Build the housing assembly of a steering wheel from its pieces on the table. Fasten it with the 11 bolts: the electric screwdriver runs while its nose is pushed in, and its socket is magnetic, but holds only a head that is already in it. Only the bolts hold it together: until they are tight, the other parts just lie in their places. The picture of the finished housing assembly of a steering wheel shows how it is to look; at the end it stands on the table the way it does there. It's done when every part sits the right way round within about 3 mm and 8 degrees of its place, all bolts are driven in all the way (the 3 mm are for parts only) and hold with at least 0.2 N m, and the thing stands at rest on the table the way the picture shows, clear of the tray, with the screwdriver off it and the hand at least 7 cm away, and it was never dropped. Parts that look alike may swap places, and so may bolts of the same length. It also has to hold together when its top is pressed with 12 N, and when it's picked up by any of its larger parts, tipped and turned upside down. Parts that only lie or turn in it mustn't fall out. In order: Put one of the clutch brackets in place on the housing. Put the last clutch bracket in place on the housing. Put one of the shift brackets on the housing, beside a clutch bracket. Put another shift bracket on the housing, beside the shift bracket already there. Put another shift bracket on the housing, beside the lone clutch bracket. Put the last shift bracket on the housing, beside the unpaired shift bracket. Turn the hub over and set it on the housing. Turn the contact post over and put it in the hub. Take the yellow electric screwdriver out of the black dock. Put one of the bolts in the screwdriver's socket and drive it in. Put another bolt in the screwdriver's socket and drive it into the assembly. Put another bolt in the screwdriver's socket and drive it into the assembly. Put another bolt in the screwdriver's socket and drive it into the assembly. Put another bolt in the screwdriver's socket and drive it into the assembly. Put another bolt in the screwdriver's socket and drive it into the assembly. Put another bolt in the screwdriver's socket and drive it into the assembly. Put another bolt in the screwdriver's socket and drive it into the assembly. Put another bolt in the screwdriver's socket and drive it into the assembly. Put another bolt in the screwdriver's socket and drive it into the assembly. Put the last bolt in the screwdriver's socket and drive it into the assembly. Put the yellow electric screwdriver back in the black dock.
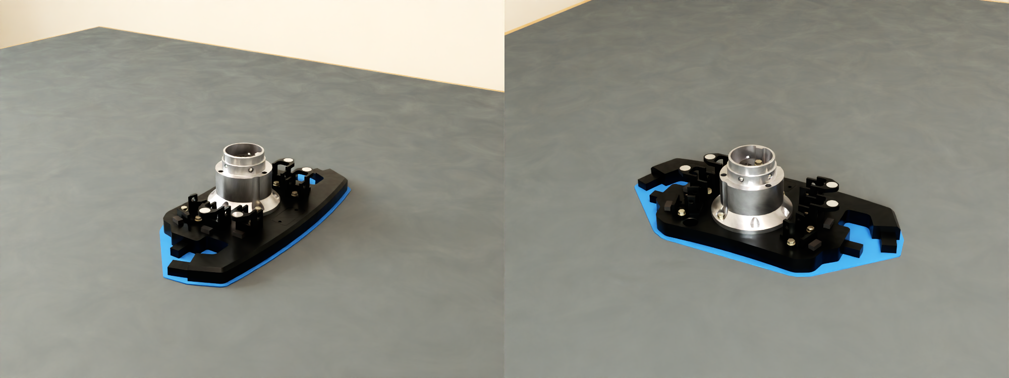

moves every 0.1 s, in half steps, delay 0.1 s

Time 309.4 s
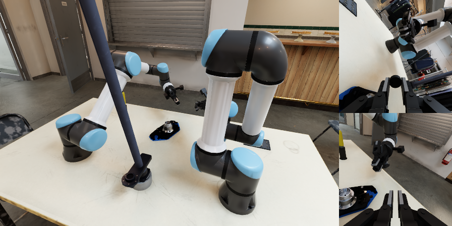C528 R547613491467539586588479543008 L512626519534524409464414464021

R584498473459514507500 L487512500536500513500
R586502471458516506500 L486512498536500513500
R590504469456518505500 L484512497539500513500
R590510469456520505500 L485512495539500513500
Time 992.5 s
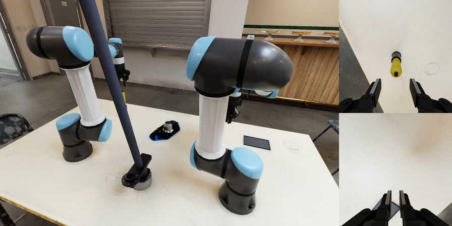C528 R584630470500600500468500595014 L416608546502600501438502422051

L500496500
hold
hold
hold
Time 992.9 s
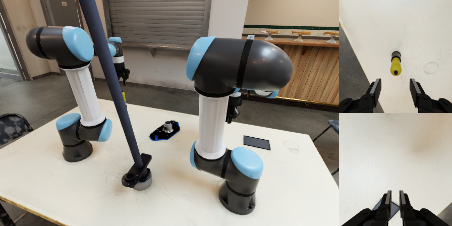C528 R584630470500600500468500595014 L416607546502600501438502421051

hold
hold
hold
hold
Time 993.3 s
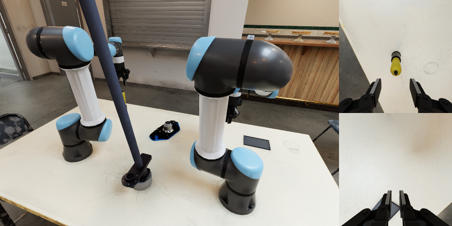C528 R584630470500600500468500595014 L416607546502600501438502421051

hold
hold
hold
hold
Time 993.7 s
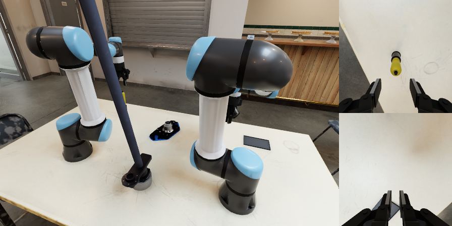C528 R584630470500600500468500595014 L416607546502600501438502421051

done
